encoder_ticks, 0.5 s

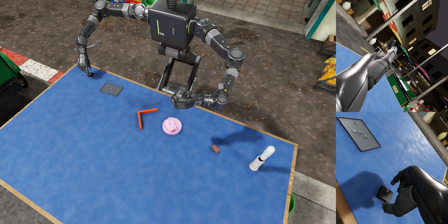R joints 44 86 -59 87 114 -39 -44, 437 -500 44, 1 0 -100, 87 49 0, 32, tips 15 14 124, 15 79 126, 7 43 74, -10 40 66, -21 39 60. L joints 88 59 -89 60 14 63 165, 589 302 366, -16 -98 12, -98 15 -14, 0, tips 64 -96 79, 23 -80 105, 5 -84 111, -13 -79 106, -31 -69 91. Torso joints 252. Base. Camera 1174 557 1065, -52 -27 -81, -45 89 -1
2549,3022,1372,3040,3342,1599,1543,32,15,14,124,15,79,126,7,43,74,-10,40,66,-21,39,60,3045,2714,1034,2726,2209,2767,3930,0,64,-96,79,23,-80,105,5,-84,111,-13,-79,106,-31,-69,91,252,0,0,2048

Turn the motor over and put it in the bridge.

2521,3006,1359,3028,3354,1646,1518,32,15,14,124,15,79,125,7,43,74,-10,40,66,-21,39,59,3045,2714,1033,2726,2208,2767,3930,0,64,-95,80,23,-80,105,5,-84,112,-13,-79,106,-31,-69,91,252,0,0,2048
